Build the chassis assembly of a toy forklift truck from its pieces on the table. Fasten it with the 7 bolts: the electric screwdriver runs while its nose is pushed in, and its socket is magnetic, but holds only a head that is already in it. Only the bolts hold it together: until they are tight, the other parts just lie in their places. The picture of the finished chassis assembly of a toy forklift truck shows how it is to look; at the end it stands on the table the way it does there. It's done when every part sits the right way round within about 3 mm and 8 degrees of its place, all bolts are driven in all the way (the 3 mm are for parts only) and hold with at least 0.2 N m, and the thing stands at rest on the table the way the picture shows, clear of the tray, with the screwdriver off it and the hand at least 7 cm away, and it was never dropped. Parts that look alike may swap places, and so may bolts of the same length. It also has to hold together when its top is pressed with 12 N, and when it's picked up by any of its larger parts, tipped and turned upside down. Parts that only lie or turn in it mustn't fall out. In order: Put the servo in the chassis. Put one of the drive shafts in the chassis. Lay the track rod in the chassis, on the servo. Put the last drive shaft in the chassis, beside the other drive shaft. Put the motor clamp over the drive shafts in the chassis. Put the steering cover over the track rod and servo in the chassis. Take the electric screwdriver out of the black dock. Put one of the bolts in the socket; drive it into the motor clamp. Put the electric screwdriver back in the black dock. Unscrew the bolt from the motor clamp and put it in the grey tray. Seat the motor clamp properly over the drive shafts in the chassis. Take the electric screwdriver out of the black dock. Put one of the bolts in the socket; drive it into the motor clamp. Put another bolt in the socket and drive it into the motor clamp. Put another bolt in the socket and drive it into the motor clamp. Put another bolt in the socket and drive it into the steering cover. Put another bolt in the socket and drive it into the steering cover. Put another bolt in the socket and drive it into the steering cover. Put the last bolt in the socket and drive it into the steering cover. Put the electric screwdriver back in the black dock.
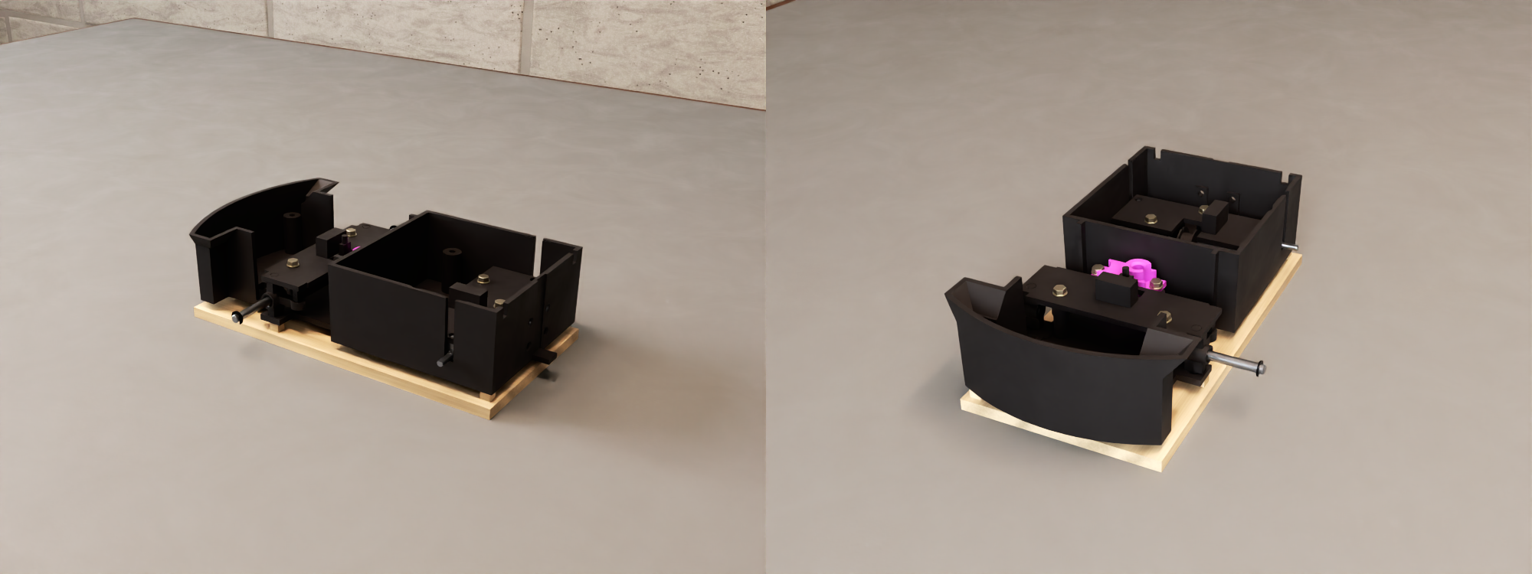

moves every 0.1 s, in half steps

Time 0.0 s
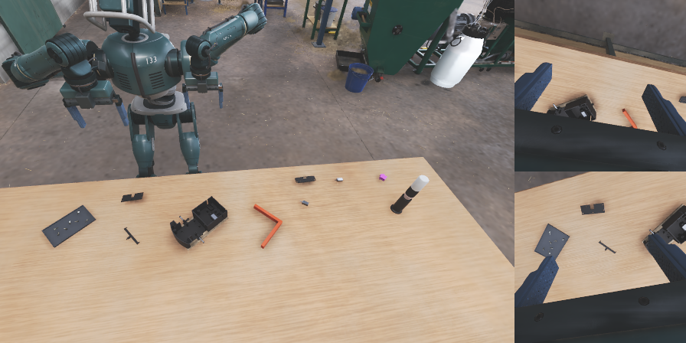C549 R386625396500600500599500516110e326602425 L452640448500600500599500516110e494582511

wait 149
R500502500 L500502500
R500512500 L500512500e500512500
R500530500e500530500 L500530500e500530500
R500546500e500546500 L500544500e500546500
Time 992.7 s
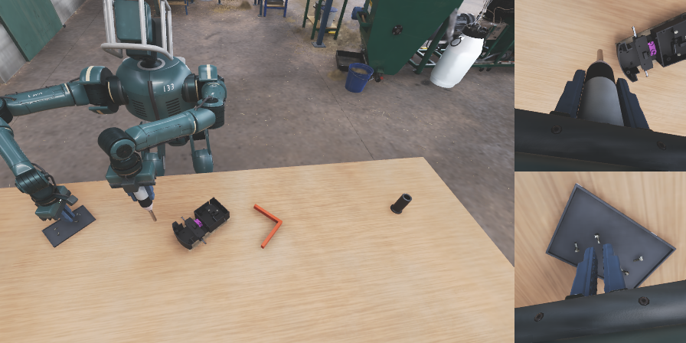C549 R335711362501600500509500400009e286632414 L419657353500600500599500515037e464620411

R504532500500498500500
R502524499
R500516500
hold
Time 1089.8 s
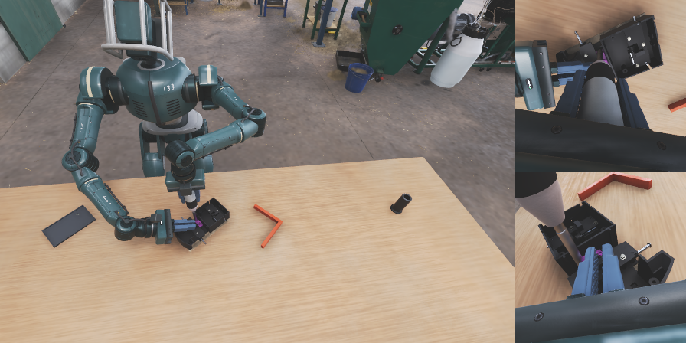C549 R450702357588536529532499405007e350666393 L449676365500600500599500516037e498634421

L500508500
hold
L500510500
hold
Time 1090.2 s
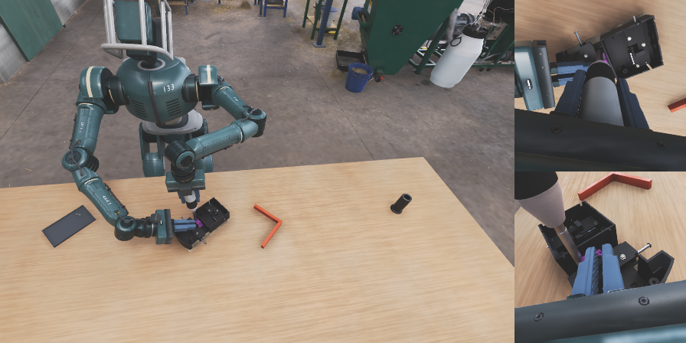C549 R450702357588536529532499405007e350666393 L449676365500600500599500516037e498634421

L500508500
hold
hold
L500508500500504500500
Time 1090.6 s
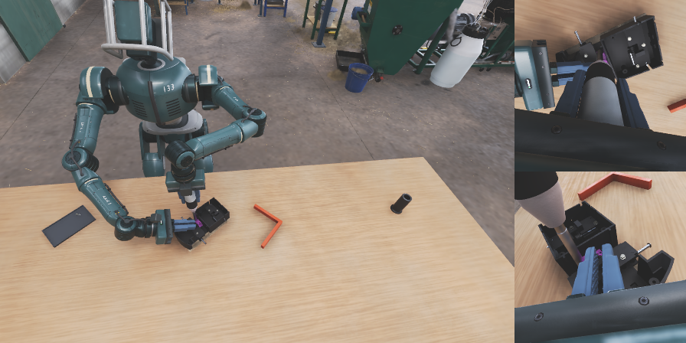C549 R450702357588536529532499405007e350666393 L449676365500600500599500516037e498634421

hold
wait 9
L500506500
L500502500
L500500500
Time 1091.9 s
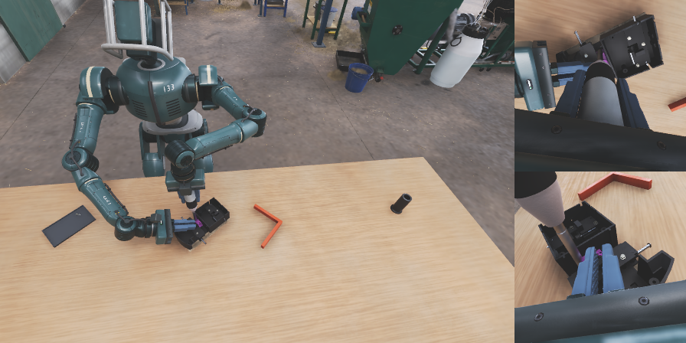C549 R450702357588536530532499405007e350666393 L449676365500600500599500515037e498634421

L500498500
L500496500
L500494500
L500492500
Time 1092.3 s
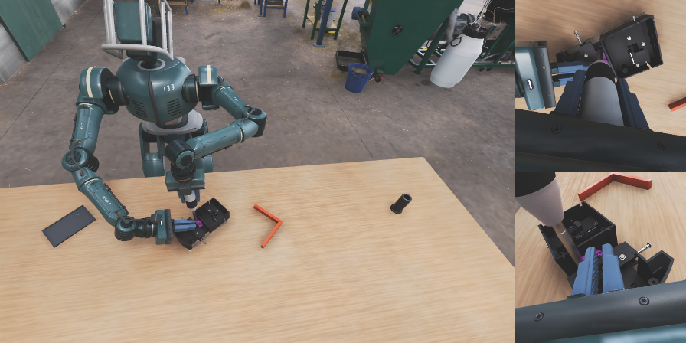C549 R450702357588536530532500405007e350666393 L449676365500600500599500515037e498634421

L500488500
hold
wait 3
L500498500
hold
